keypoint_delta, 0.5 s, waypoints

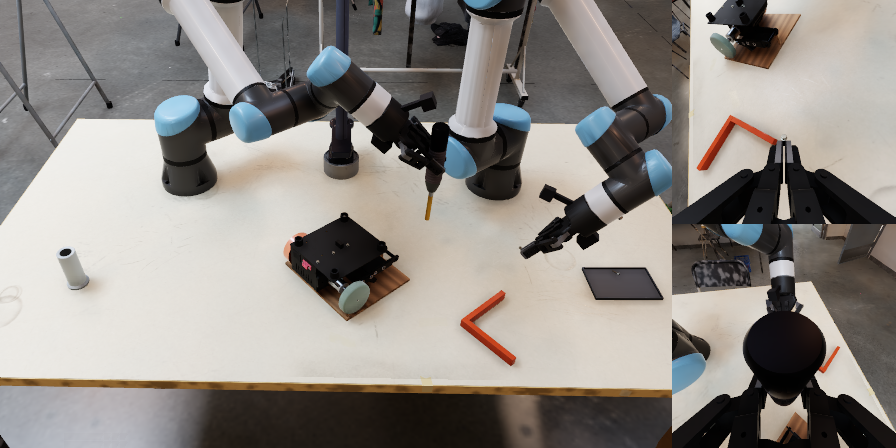R 192 629 928, 76 64 -15, -19 0 -98, 33. L 416 818 877, -65 76 5, 38 27 89, 2. Camera 937, 0 65 76, 100 0 0

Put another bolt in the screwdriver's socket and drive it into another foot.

R569487472499499489503499508 L447514496441423523451433527
